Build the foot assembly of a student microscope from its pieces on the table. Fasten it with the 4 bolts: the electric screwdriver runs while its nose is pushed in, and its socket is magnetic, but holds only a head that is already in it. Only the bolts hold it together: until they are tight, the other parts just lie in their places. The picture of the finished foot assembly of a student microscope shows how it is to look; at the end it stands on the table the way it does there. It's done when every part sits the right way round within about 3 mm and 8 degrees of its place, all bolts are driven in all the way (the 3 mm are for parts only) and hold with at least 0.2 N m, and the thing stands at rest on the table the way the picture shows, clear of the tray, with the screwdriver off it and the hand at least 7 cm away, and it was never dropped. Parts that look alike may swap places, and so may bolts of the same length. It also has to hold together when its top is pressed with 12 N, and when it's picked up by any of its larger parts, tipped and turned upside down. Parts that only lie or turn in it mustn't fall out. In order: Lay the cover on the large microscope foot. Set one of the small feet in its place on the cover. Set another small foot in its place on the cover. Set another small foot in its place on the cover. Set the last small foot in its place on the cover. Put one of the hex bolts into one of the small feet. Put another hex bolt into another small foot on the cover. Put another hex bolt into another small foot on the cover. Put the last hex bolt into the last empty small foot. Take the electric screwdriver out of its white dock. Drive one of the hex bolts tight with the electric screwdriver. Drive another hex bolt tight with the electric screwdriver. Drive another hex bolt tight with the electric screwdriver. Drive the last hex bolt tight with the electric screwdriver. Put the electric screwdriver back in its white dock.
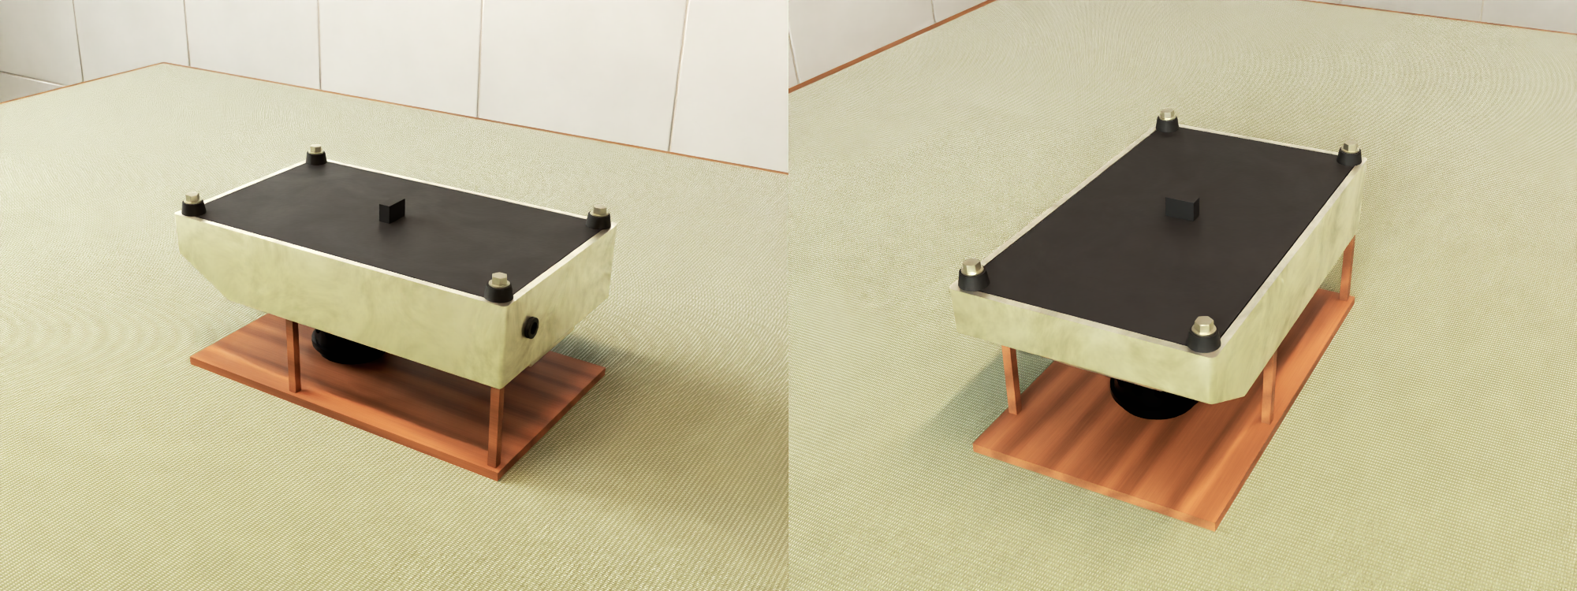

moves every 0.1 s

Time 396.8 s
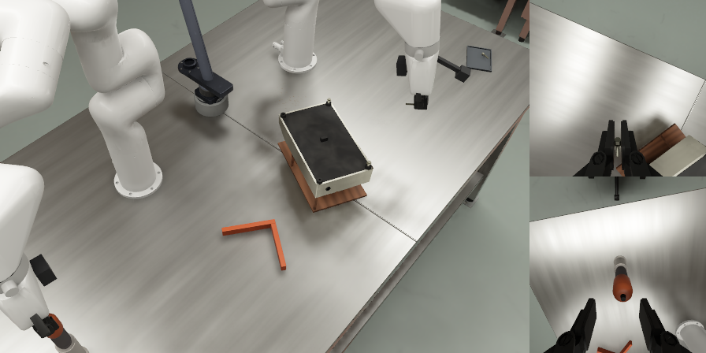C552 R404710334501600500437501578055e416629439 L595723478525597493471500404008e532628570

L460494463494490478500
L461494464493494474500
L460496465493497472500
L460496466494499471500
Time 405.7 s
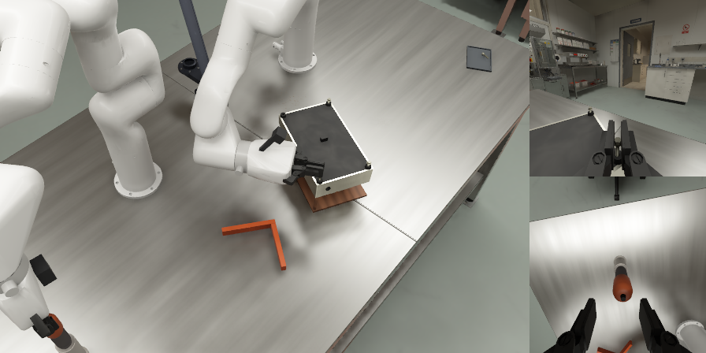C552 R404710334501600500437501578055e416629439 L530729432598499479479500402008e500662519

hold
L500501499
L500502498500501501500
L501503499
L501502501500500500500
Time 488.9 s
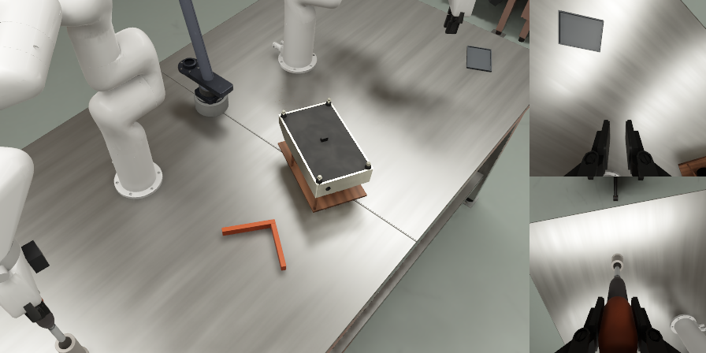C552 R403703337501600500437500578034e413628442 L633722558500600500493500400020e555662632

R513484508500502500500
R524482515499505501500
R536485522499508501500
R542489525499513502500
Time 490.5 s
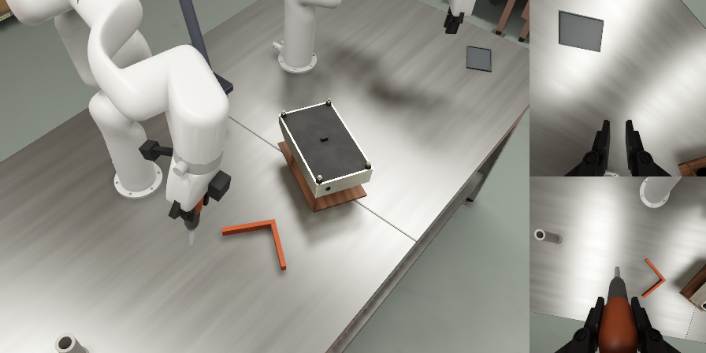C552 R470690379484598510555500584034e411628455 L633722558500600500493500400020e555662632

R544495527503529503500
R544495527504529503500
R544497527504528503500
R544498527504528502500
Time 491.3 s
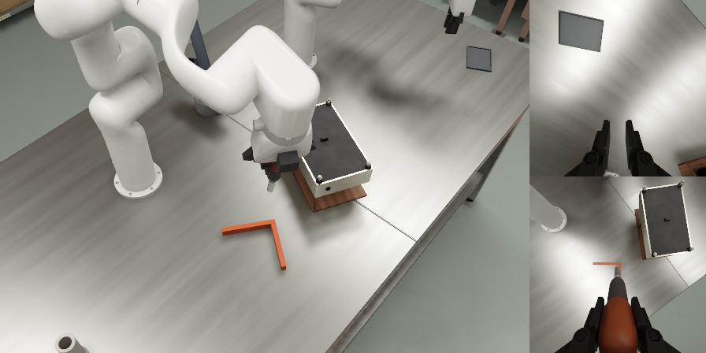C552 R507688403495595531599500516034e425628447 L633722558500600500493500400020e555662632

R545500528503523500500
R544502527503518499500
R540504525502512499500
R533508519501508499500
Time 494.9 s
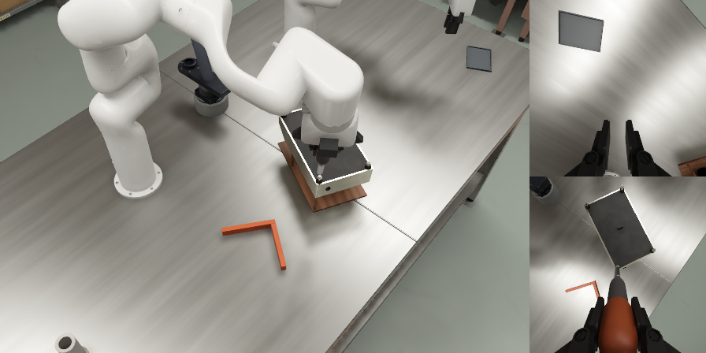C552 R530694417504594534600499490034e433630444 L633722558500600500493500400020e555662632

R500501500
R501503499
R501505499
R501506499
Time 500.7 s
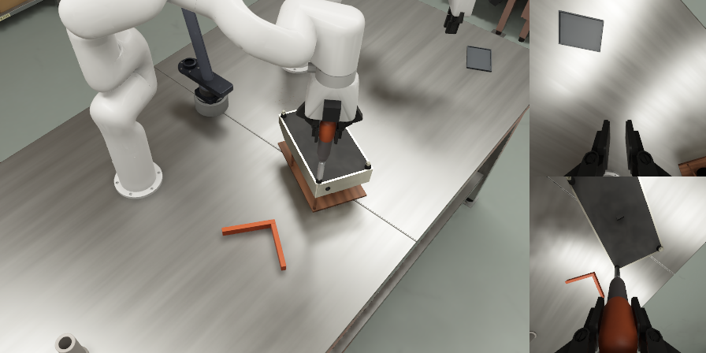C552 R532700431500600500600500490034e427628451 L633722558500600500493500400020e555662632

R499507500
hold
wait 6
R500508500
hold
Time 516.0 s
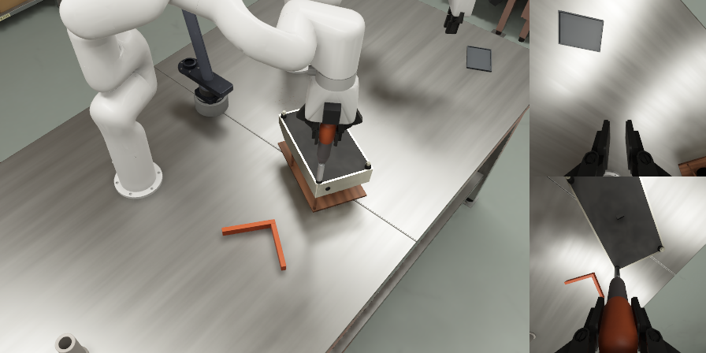C552 R532701431500600500600500490034e428628451 L633722558500600500493500400020e555662632

hold
hold
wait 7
R500504500
R500500500
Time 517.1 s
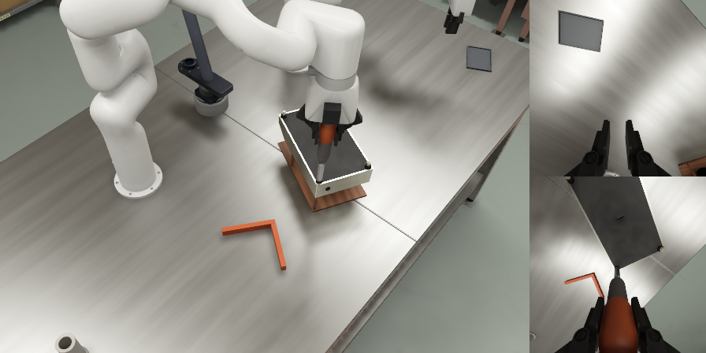C552 R532701431500600500600500490034e428628451 L633722558500600500493500400020e555662632

R500490500501500499500
R501481499502500499500
R514476498506500499500
R529477497510500499500
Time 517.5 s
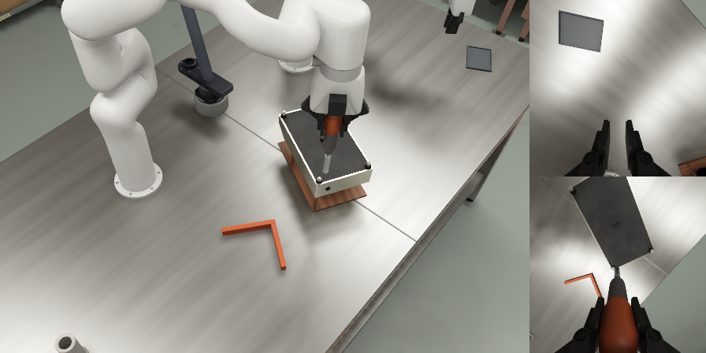C552 R536694431501600505600499490033e429629451 L633722558500600500493500400020e555662632

R538489495514501500500
R545491495516500498500
R543495496516500498500
R540498497514500498500
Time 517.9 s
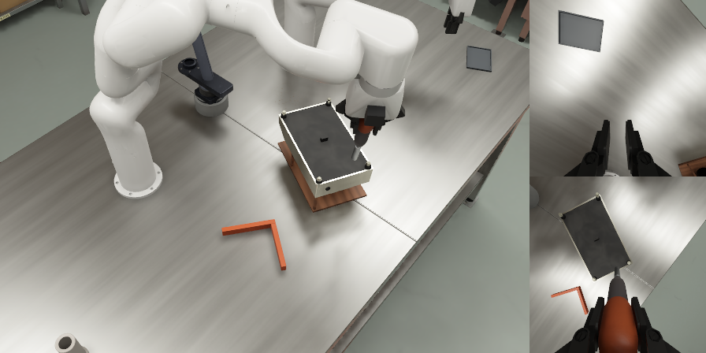C552 R553691429502596527600500490033e447635441 L633722558500600500493500400020e555662632

R532502497510500499500
R523506498507500499500
R512508499
R504506499
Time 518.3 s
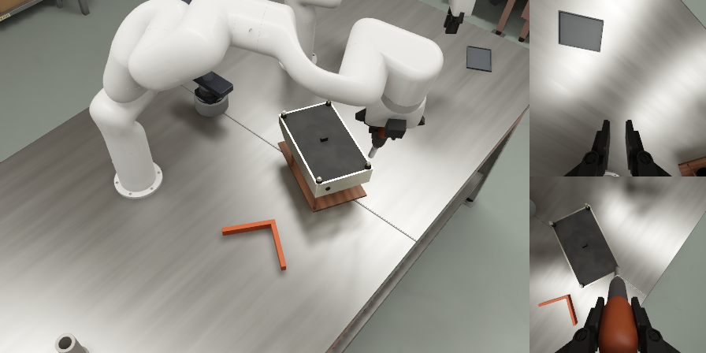C552 R561694428503594535600500490033e457642436 L633722558500600500493500400020e555662632

hold
R500500500
hold
hold
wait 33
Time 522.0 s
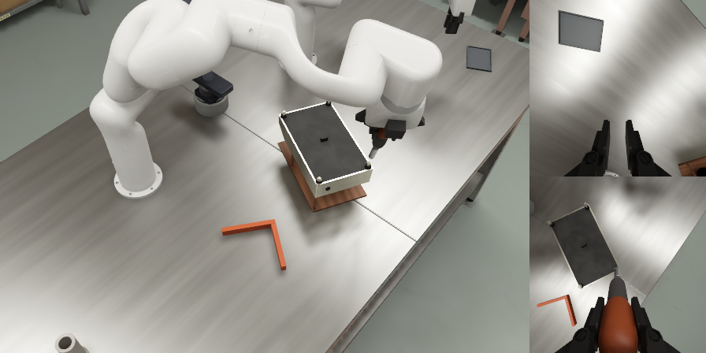C552 R561694429504594534599500490033e457642436 L633722558500600500493500400020e555662632

R499501499
R498503498
R498505497
R498504497
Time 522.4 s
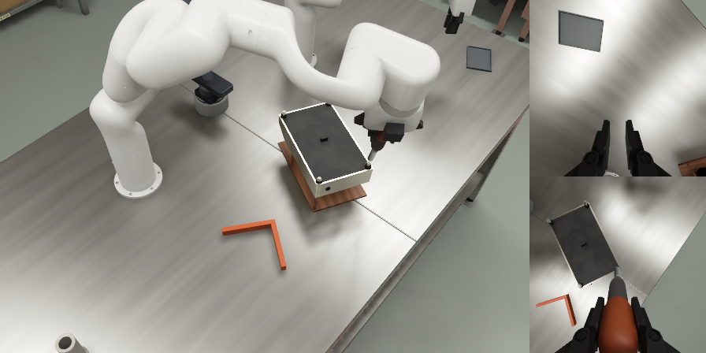C552 R561696428504594534599500490033e456642436 L633722558500600500493500400020e555662632

R498504498
R498505498
R499505498
R499504499
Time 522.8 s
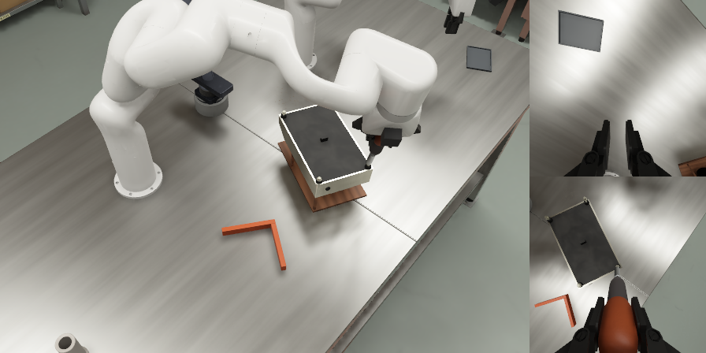C552 R560698427504594534599500490033e456641436 L633722558500600500493500400020e555662632

R500503501
R500503502
R501502503
R501502503
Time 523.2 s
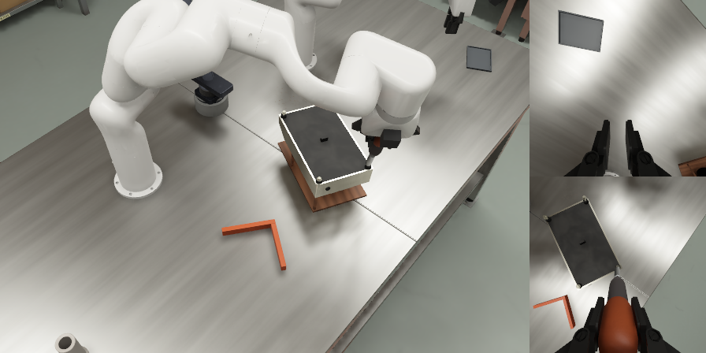C552 R560700428504594534599500490033e455641436 L633722558500600500493500400020e555662632

R500501503e498500497
R499501502
hold
R500500501
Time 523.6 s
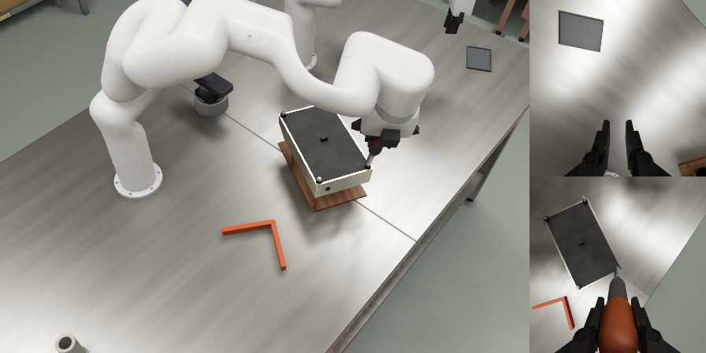C552 R560700428504594534599499490033e455641436 L633722558500600500493500400020e555662632

hold
hold
R500500500
hold
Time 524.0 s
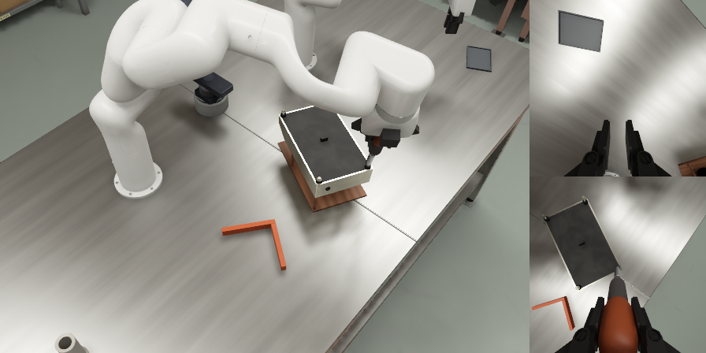C552 R560701429504594534599499490033e455641436 L633722558500600500493500400020e555662632

hold
hold
hold
R499499504499500500500
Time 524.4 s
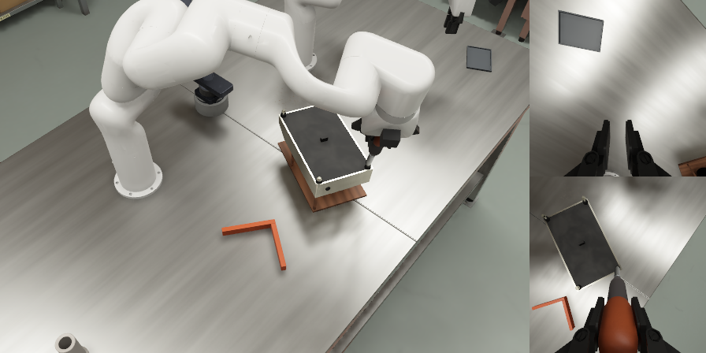C552 R560701429504594534599500490033e455641435 L633722558500600500493500400020e555662632

R498499509496500500500
R497498516492500499500
R496498522488500498500
R495499523485501497500
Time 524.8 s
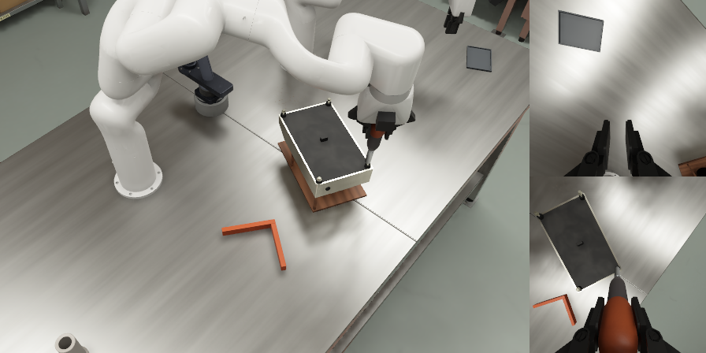C552 R559699435507598521599495489033e451637440 L633722558500600500493500400020e555662632

R495500523484501497500
R495502522484501497500
R496502521484501497500
R496503521484501497500
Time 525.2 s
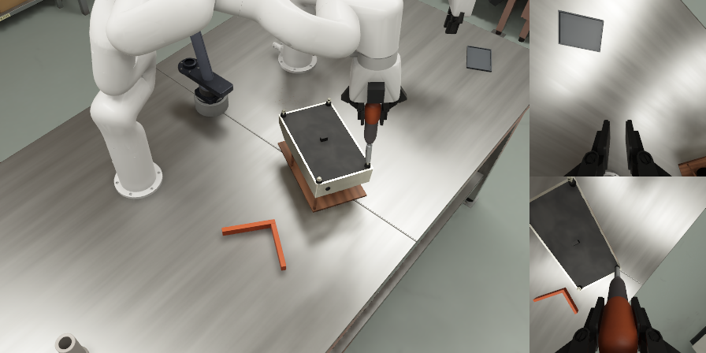C552 R557699444512599498599488490033e444633448 L633722558500600500493500400020e555662632

R496504520485501497500
R496504514489500498500
hold
R499503499
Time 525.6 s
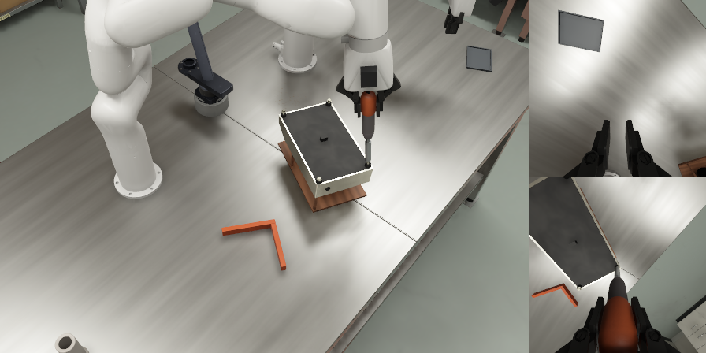C552 R556699449515598486598484492033e441632451 L633722558500600500493500400020e555662632

hold
hold
hold
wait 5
R500504498
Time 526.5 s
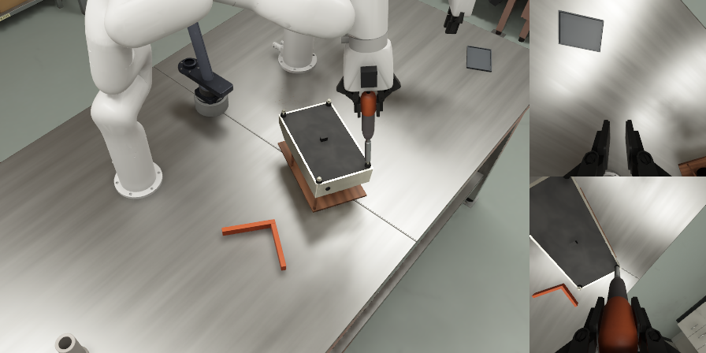C552 R556699449514598485598484491033e441632451 L633722558500600500493500400020e555662632

R500505498499499501500
R500506498
R500506498
R500507497
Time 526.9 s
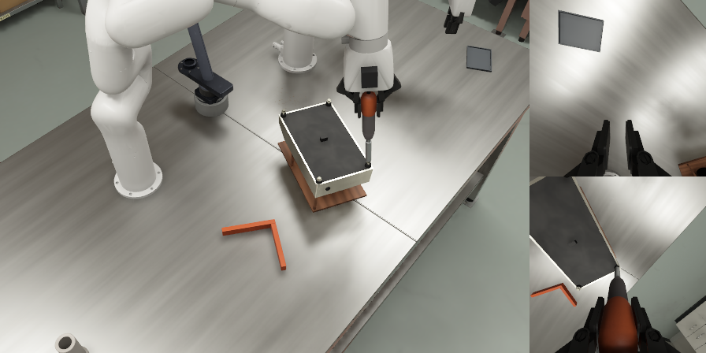C552 R556700449515598485598484493033e441632451 L633722558500600500493500400020e555662632

R500507497
R505504493505500504500
R512504486510500509500
R515506481512501510500
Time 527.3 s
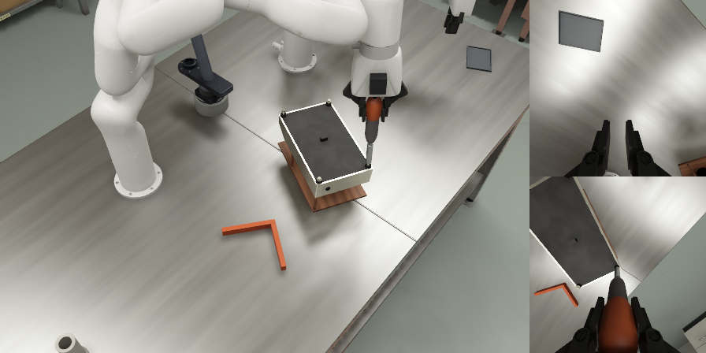C552 R560700445507599492599492492033e446634449 L633722558500600500493500400020e555662632

R513507484511500509500
R508508490507500506500
hold
hold
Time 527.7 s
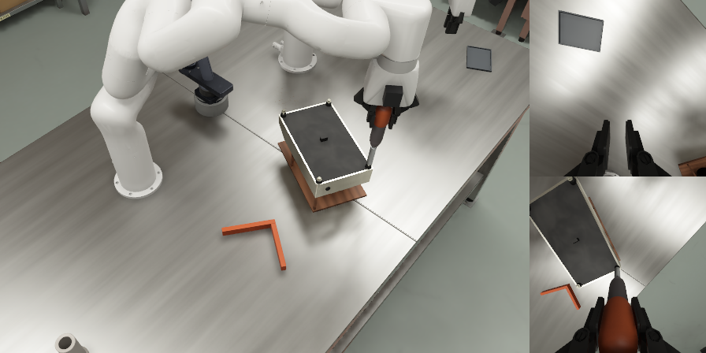C552 R562700442500600501600500491033e456639445 L633722558500600500493500400020e555662632

R499508501
R499508500
hold
hold
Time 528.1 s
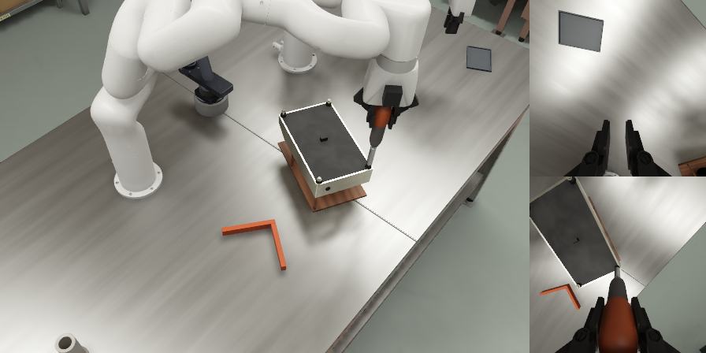C552 R562700442500600500600500491033e455639446 L633722558500600500493500400020e555662632

R500508500
hold
R500508500
hold
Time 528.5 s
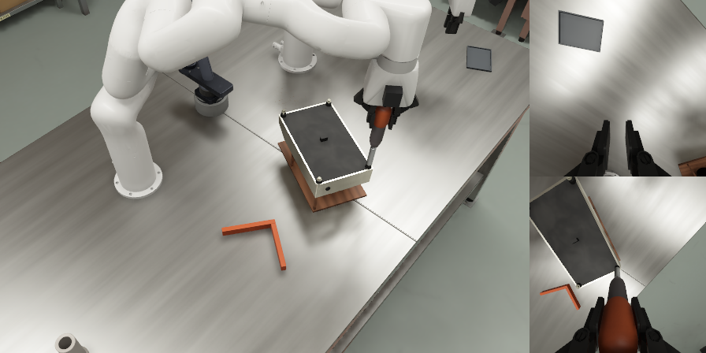C552 R563700442500600500600500491033e456639446 L633722558500600500493500400020e555662632

R499508500
hold
hold
R500508500
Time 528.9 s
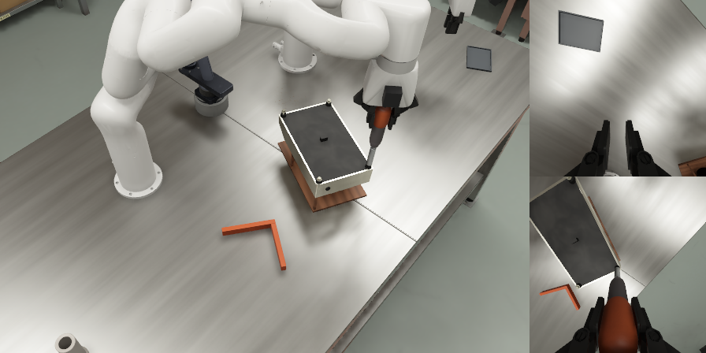C552 R562701442500600500600500491033e455639446 L633722558500600500493500400020e555662632

hold
hold
R499508500
hold
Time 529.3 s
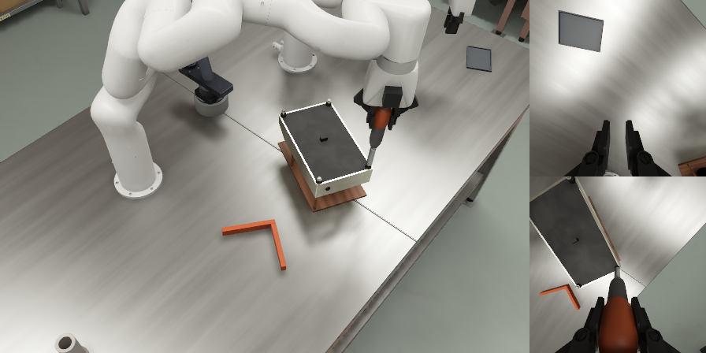C552 R562701442500600500600500491033e456639446 L633722558500600500493500400020e555662632

hold
hold
hold
R500508500
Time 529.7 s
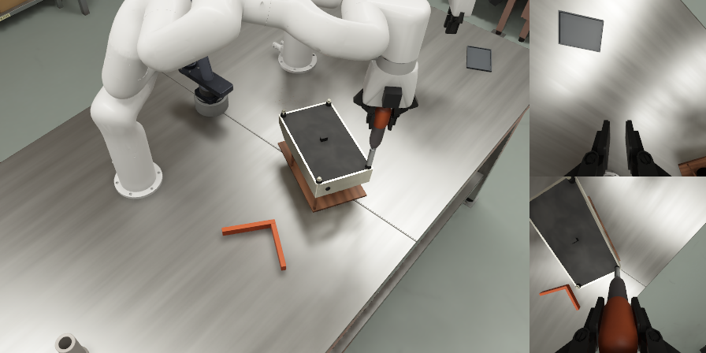C552 R562701442500600500600500491033e455639446 L633722558500600500493500400020e555662632

hold
hold
R499508500
hold
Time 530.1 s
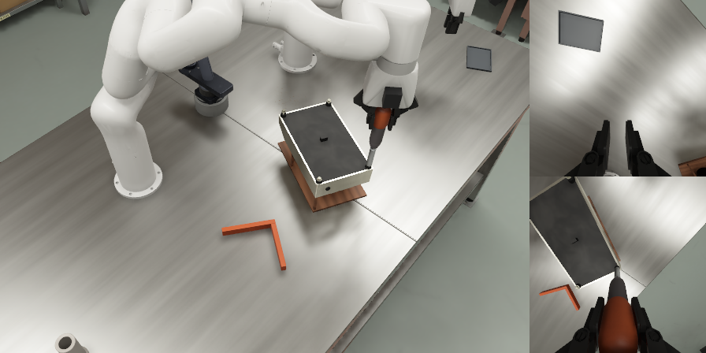C552 R562701442500600500600500491033e456639446 L633722558500600500493500400020e555662632

hold
hold
hold
R500508499
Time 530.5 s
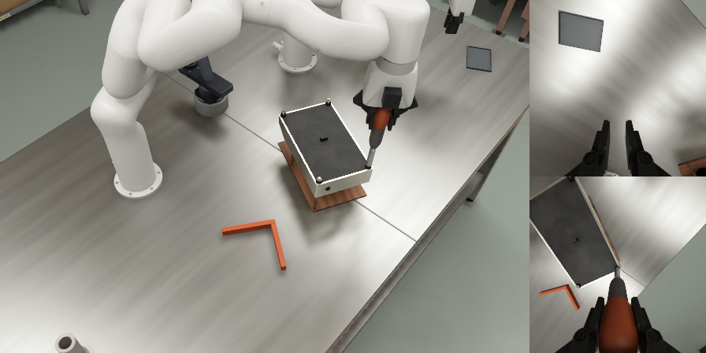C552 R562701442500600500600500491033e455639446 L633722558500600500493500400020e555662632

hold
hold
R499509500
hold
